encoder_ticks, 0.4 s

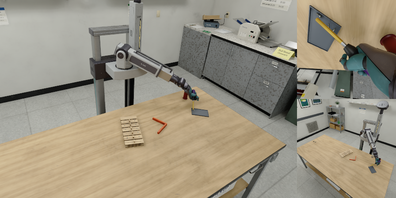R joints -45 69 92 22 -22 168, 553 522 844, 68 73 -8, -19 7 -98, 0, tips 36 64 102, 19 31 73, 5 29 74, -8 26 68, -20 28 67. Torso joints 675. Base. Camera 1591 -749 1815, -69 47 -55, 53 85 6
1536,2836,92,2294,1799,3954,0,36,64,102,19,31,73,5,29,74,-8,26,68,-20,28,67,675,0,0,2048

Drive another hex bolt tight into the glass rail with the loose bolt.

1536,2822,97,2318,1810,3940,0,34,66,102,20,30,69,5,29,74,-8,26,64,-18,29,53,675,0,0,2048
